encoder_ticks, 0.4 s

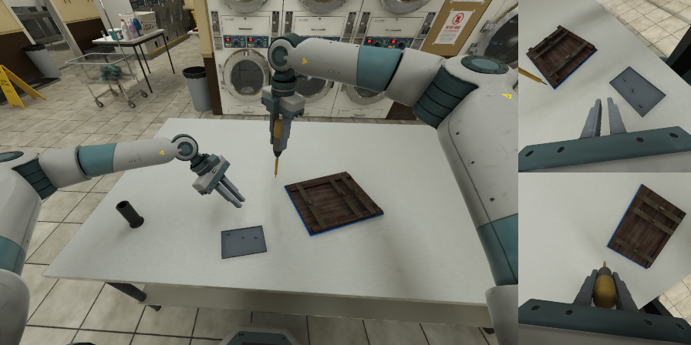R joints 102 16 -92 81 -79 93 115, 658 -30 256, 0 0 -100, -76 -65 0, 35. L joints 77 46 -90 108 -76 58 -57, 540 97 85, -11 -57 -81, -94 33 -10, 15. Torso joints 655. Base. Camera 139 6 623, 72 4 -70, 5 -100 0
3204,2226,1003,2968,1145,3104,3352,35,2924,2573,1029,3281,1178,2704,1401,15,655,0,0,2048

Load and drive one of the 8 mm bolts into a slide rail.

3177,2337,1011,2984,1113,3115,2909,25,3046,2430,888,3452,937,2885,1718,15,648,0,0,2048
